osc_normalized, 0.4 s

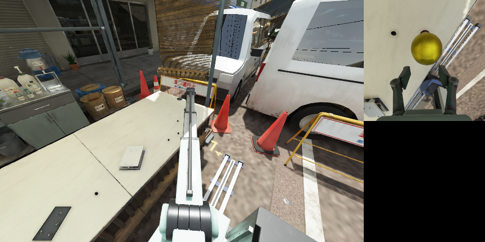R 521 -734 181, 0 0 -100, -87 -49 0, 65. Base. Head -54 39. Camera 5 101 871, 46 -63 -63, -81 -59 0

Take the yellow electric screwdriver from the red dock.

[0.029, -0.073, -0.006, 0.000, 0.000, 0.000, -0.36, 0.000, 0.000, 0.000, 0.000, 0.000]
